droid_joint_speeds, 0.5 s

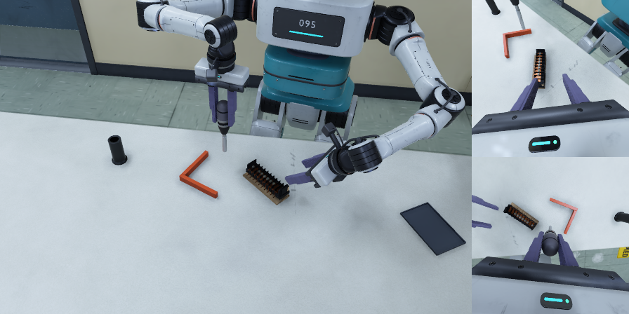R joints 102 35 -84 97 -78 101 -113, 456 -148 209, 0 1 -100, -6 -100 -1, 35. L joints 75 32 -75 71 -62 88 -75, 476 76 97, -35 -58 -74, -91 41 11, 64. Torso joints 281. Base. Camera 1307 172 961, -67 -23 -70, -32 95 0

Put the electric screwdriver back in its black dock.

[0.07, 0.46, -0.04, -0.13, -0.05, 0.11, 0.85, 0.80, 0.42, 0.58, -0.17, 0.95, -0.39, 0.16, 1.11, 0.50, 0.007, 0.000, 0.000, 0.000]
